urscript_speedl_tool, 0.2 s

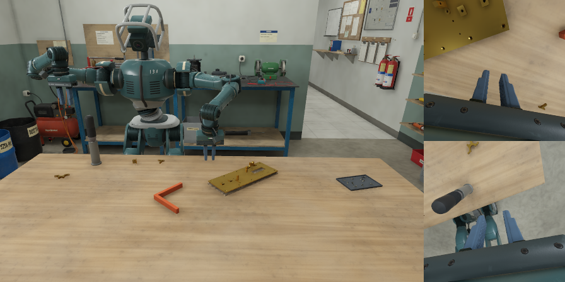R -658 302 1250, 0 100 0, -98 0 18, 32. L -9 496 1079, -2 99 17, -100 0 -9, 20. Base. Camera 1347, 0 37 93, 100 0 0

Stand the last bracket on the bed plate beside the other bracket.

speedl(in_tool([0.000, 0.000, 0.000, 0.00, 0.00, 0.00]), a=5) # right
rq_move(181) # right
speedl(in_tool([-0.038, 0.086, 0.007, 0.16, 0.33, 1.13]), a=5) # left
rq_move(209) # left
set_base([0.000, 0.000, 0.00])
